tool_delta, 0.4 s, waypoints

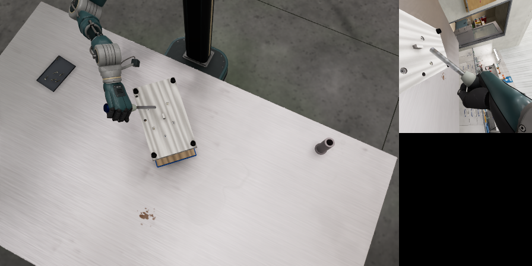R -269 1068 383, -32 78 -54, 64 -25 -73, 0, tips 35 64 102, 20 38 68, 5 36 67, -10 33 63, -22 31 60. Base. Camera 1310, 1 95 31, 100 -1 0

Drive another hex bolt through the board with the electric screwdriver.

R528419535529547553500t499501499i500507489m500507492r500509492l500511488 B500500500
